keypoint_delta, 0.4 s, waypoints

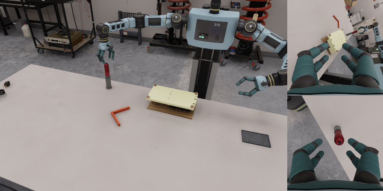R -267 689 1394, 2 100 0, -70 1 -72, 61, tips 19 -39 131, 19 39 131, -19 39 131, -19 -39 131. L 534 667 984, -89 42 16, -27 -79 55, 33, tips 18 25 131, 19 -25 131, -19 -25 131, -19 25 131. Base. Camera 929, 0 59 81, 100 0 0

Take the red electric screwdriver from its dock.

R495591503498501502490498497t500500500i500500500m500500500r500500500 L500500500501504497499497502t500500500i500499500m500500500r500500500
